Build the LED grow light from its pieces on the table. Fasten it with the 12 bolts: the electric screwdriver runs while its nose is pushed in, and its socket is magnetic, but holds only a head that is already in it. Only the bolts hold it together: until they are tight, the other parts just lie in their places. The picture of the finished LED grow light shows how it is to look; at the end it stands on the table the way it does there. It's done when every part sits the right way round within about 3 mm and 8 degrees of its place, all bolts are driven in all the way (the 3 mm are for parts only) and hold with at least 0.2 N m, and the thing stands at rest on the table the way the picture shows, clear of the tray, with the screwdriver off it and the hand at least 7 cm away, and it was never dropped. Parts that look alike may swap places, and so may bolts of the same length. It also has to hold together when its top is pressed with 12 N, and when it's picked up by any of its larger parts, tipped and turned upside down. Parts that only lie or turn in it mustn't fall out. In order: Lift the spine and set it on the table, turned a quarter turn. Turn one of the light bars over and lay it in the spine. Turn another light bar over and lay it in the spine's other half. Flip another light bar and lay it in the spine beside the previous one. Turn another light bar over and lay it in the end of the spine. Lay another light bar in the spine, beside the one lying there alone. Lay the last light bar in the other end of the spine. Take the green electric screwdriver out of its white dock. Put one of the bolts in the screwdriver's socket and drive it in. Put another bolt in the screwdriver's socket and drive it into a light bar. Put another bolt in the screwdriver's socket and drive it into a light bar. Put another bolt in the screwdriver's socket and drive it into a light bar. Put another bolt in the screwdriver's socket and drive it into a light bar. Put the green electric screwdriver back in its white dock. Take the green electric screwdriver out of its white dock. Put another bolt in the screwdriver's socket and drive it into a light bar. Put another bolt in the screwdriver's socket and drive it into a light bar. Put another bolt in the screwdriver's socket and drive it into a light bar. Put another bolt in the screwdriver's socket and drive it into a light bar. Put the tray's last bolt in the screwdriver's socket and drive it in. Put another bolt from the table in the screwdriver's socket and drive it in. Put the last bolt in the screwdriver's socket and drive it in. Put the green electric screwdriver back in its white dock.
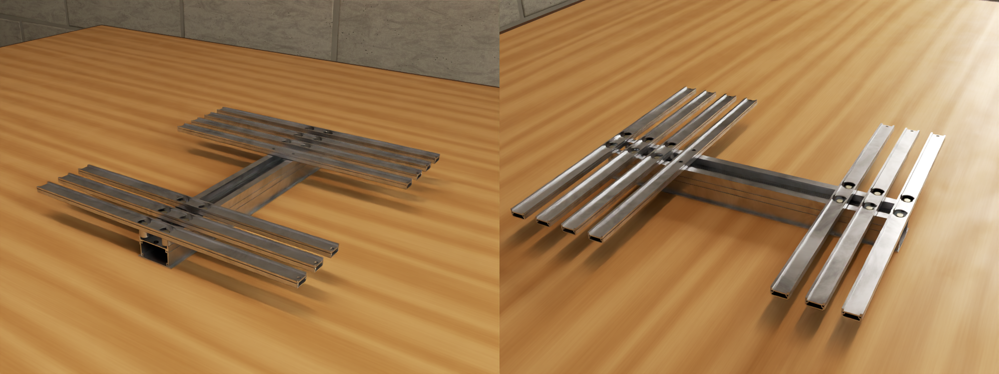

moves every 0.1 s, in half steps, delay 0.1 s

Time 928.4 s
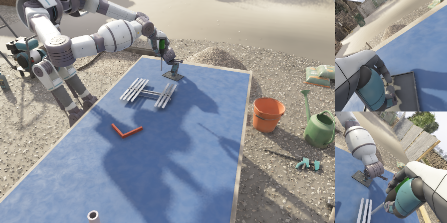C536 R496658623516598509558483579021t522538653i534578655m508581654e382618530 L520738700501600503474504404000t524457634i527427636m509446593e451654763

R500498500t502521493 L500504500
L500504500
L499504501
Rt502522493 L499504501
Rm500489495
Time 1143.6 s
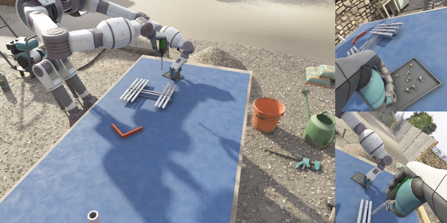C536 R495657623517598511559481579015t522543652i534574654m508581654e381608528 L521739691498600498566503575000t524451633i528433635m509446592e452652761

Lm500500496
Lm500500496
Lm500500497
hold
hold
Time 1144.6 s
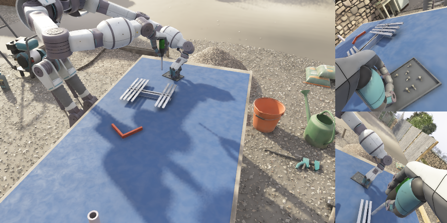C536 R495657623517598511559481579015t522543652i534574654m508581654e381608528 L521739691498600498566503575000t524450632i528434634m509446585e452652761

Rt501521493 L500498500
Ri498491497 Lm500500496
L500494500
Rt501521493m500488495 L500494500m500499498
Rt501520493i498492497 L500492500m500499498
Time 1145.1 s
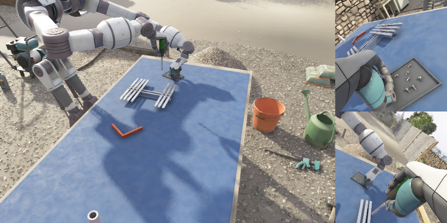C536 R495657623517598511559481579015t522542652i533574654m508581654e382608528 L521738691498600498566503575000t524450632i528434634m509445580e452651762

L500490500
L500488500
L500488500
Ri499491497
Rt501521493
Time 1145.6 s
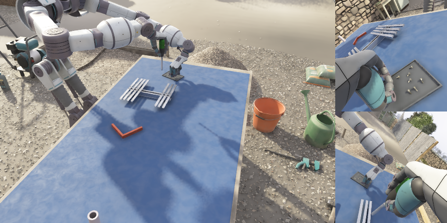C536 R495657623517598511559481579015t522542652i533574654m508581654e381608528 L521736691498600498566503575000t524450632i528434634m509444579e452651763

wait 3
Rt501520493
hold
hold
Lt500498499i500503499m500500501
Lt500502500i499499500m500501507
Lt500505501i499494501
Lt500506501i499494501m500502510
Lm499499508
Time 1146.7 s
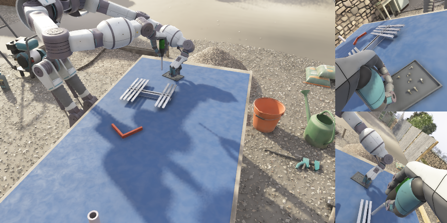C536 R495657623517598511559481579015t522542652i534574654m508581654e381608528 L521736691498600498566503575000t524454633i527429635m509446587e452651762

Li500498500m499500506
hold
Lm500500501
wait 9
L499498501
L499496501
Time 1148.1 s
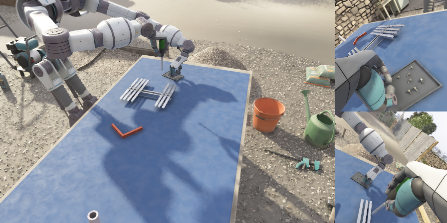C536 R495657623517598511559481579015t522542652i534574654m508581654e381608528 L521736691498600498566503575000t524457633i527427635m508446593e452651763

L500494500
L501492499
L503490497
L504488496
L511490491
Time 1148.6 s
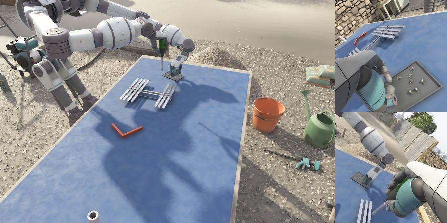C536 R495657623517598511559481579015t522542652i534574654m508581654e381608528 L521734691498600498566503575000t524457633i527427635m508446593e453650763

Rt502520493 L514494488
L514496486
L512498487
L510498490
L507500496
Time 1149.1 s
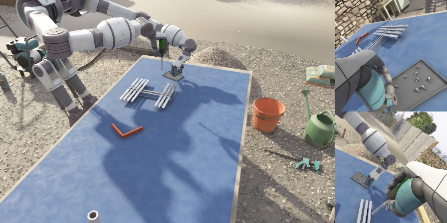C536 R495657623517598511559481579015t522542652i534574654m508581654e381608528 L525733688497600498566503575000t524457633i527427635m508446593e455649757

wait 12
Rm500488496
hold
hold
Rt501520493
hold
hold
hold
Ri498492497
Rt501519493
hold
Rt501520493
hold
Ri498491497
hold
hold
hold
hold
hold
hold
hold
hold
hold
Rm500488495
hold
hold
hold
hold
Rt501521492
hold
hold
hold
hold
Rt502521492
hold
hold
Rt502522492
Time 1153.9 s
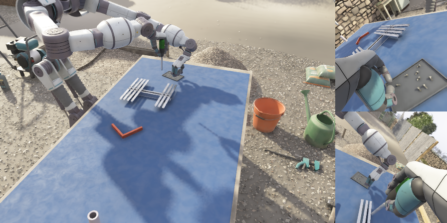C536 R495657623517598511559481579015t522542652i534574654m509581654e381608528 L525733688498600498566503575000t524457633i527427635m508446593e455649756

Rm500487495
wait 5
Rt501522492
hold
L497502500499506499500
L496504501499510499500
L493506502500514500500
L493506504501516501500
L492508503500518500500
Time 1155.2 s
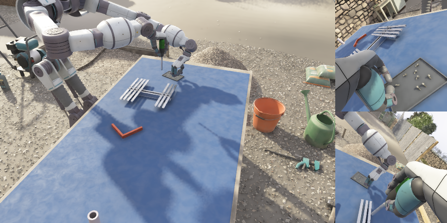C536 R495657623517598511559481579015t522542652i534574654m509581654e381608528 L524734688498600498571503570000t524457633i527427635m508446593e455650754

L492508506500518500500
L492508506500518500500
L492508506500516500500
L492510503500516500500
L493510502501512501500
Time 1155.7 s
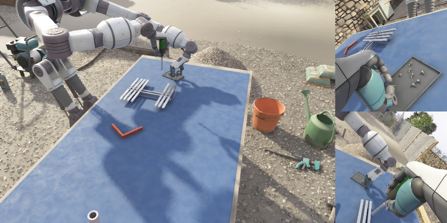C536 R495657623517598511559481579015t522542652i534574654m509581654e382608528 L522736689498600497581503558000t524457633i527427635m508446593e455650751

L497510500
L500508500500502500500
L499506501
L500504500e503494497
hold
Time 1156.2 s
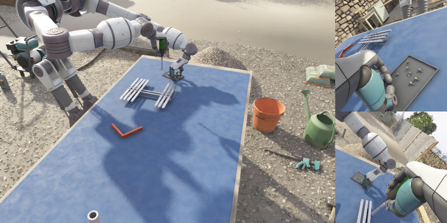C536 R495657623517598511559481579015t522542652i534574654m509581654e382608528 L521739690497600498584504555000t524457633i527427635m508446593e456651749

L500502500
L500504500
L500506500
L500504500
L499504501
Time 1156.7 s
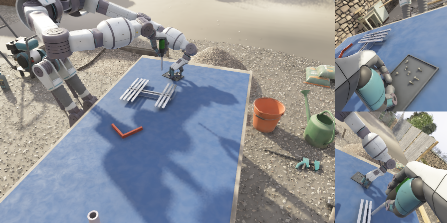C536 R495657623517598511559481579015t522542652i534574654m509581654e381608528 L522739689497600498584504555000t524456633i527427635m508446593e456650749

L500500500
hold
L500500500
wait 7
L499496501
L499494501
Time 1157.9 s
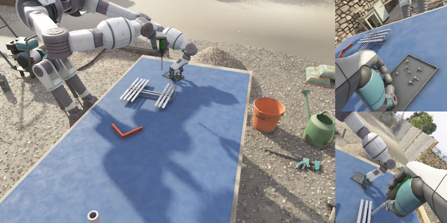C536 R495657623517598511559481579015t522542652i534574654m509581654e381608528 L521739690497600498584504555000t524456633i527427635m508446593e456650749

L499496501
L499500499
L500504500
L500504500
L500504500
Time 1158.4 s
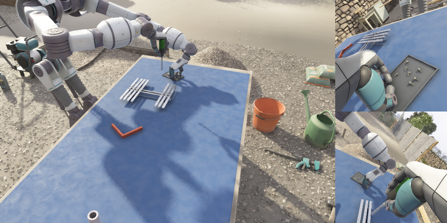C536 R495657623517598511559481579015t522542652i534574654m509581654e381608528 L521739690497600498584504555000t524456633i527427635m508446593e456650749

L500504500
hold
L500500500
hold
hold
hold
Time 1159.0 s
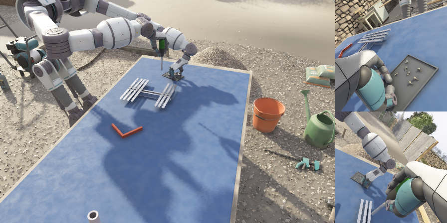C536 R495657623517598511559481579015t522542652i534574654m509581654e381608528 L521739690497600498584504555000t524456633i527427635m508446593e456651749

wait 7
L500502500t500499500
Lt500496500i500504500
Lt500495500
Li500504500
Lt500497500i501504501
Lt500497500i501504501
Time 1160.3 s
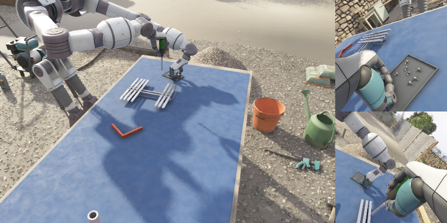C536 R495657623517598511559481579015t522542652i534574654m509581654e381608528 L521739690497600498584504555000t524451633i528433635m508446593e456651749

Lt500499500i500501500m500500499
Lt500498499i500501499m500500497
Lm500501496
Lm500500496
Lm500500497
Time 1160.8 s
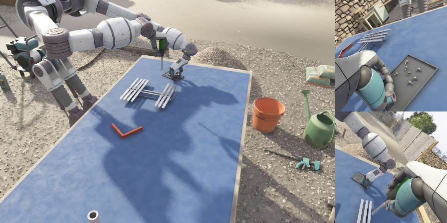C536 R495657623517598511559481579015t522542652i534574654m509581654e381608528 L521739690497600498584504555000t524450633i528433635m508446589e456651749

Lm500500498
hold
Lm500500499
hold
Li500501500
Lt500502500i499498500m500500502
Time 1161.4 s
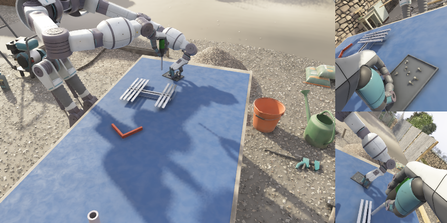C536 R495657623517598511559481579015t522542652i534574654m509581654e381608528 L521739690497600498584504555000t524450633i528433635m508446586e456651749

Lt500505500i499495500m500501504
Lt500506501i499494501m500500506
Lt500505501i499495501m500500503
Lt500504501i499496501m500499502
Lt500503500
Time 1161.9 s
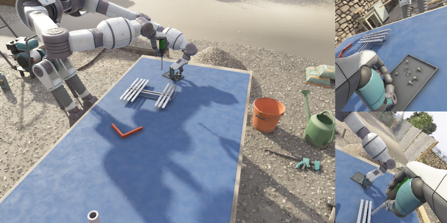C536 R495657623517598511559481579015t522542652i534574654m509581654e381608528 L521739690497600498584504555000t524456633i527427635m508446592e456651749

Lt500503500
Li500499501m500500501
Lt500501501
Lt500499500
Lt500496499i500502499m500500497
Lt501494498i501505498m500501496
Lm500500496
Lm500500496
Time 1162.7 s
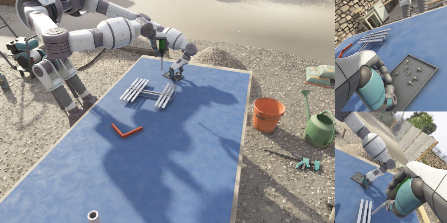C536 R495657623517598511559481579015t522542652i534574654m509581654e381608528 L521739690497600498584504555000t525453632i528430633m509446589e456651749

Lt499504502i499496502m500500503
Lm500500505
Li498495503m500500503
L500500500i499497502m500499502
L500498500i499497502
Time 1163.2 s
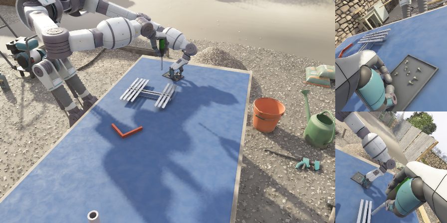C536 R495657623517598511559481579015t522542652i534574654m509581654e381608528 L521739690497600498584504555000t524456633i527427635m509446592e456651749

L500494500
L500490497
L501486496i500500499
L505484491i500502499
L510482487
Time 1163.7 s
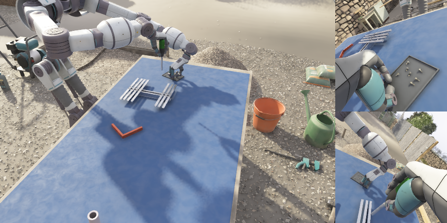C536 R495657623517598511559481579015t522542652i534574654m509581654e381608528 L522737689497600498584504555001t524457634i527426636m509445593e456650749

L510484481
L510486481
L510490487
L507492493
L503496494
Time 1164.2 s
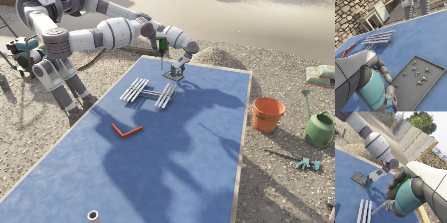C536 R495657623517598511559481579015t522542652i534574654m509581654e381608528 L524734685497600498584504555001t524457634i527427636m509445593e457648744

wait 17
Ri498492497
hold
hold
Ri498491497
hold
Rm500486494
hold
hold
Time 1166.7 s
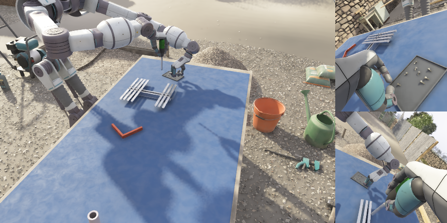C536 R495657623517598511559481579015t522542652i533574654m509581654e381608528 L525733685497600498584504555001t524457634i527427636m509445593e458648744

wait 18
Ri499491497
hold
Rm499486494
hold
Ri498492497
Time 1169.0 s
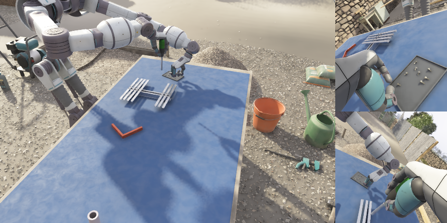C536 R495657623517598511559481579015t522542652i534574654m509581654e381608528 L524733685497600498584504555001t524457634i527427636m509445593e458648744

Rt502522492
hold
hold
hold
Rt501523491
hold
hold
Ri498491497
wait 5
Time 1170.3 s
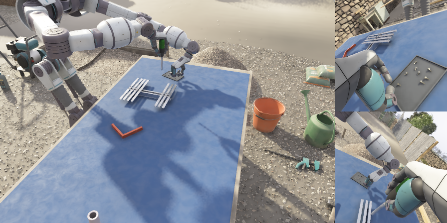C536 R495657623517598511559481579015t522543652i534574654m508581654e381608528 L524733685497600498584504555001t524457634i527427636m509445593e458648744

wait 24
L500498500500502500500
L500498500500506500500
L499498499500514500500
L494500497501524501500
L491500495501536501500
L490500493501546499500
